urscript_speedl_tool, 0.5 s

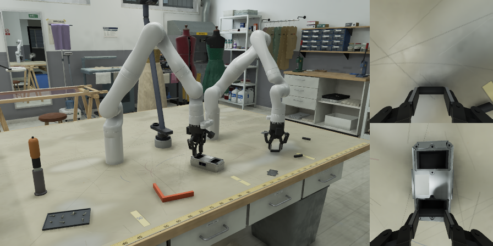R 65 524 1388, 5 100 7, -60 9 -80, 47. L 501 558 1537, 0 100 0, 100 0 -4, 47. Camera 599, 0 27 96, 100 0 0

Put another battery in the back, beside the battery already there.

speedl(in_tool([0.000, 0.005, 0.003, -0.01, -0.01, 0.00]), a=5) # right
rq_move(142) # right
speedl(in_tool([0.000, 0.000, 0.000, 0.00, 0.00, 0.00]), a=5) # left
rq_move(141) # left
